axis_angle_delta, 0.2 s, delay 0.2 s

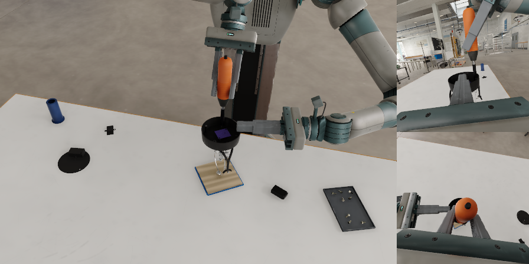R 536 -5 1071, 57 0 -82, 0 -100 0, 36. L 556 54 981, 17 -98 -3, -98 -17 0, 0. Base. Camera 1274 125 1626, -71 -19 -68, -26 97 -1

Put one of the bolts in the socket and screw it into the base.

right position: 0.0 0.0 -0.2; gripper: 2.6
left position: 0.0 0.0 0.0; rotation: 0.24 -0.81 -0.53 0.1; gripper: 0.0
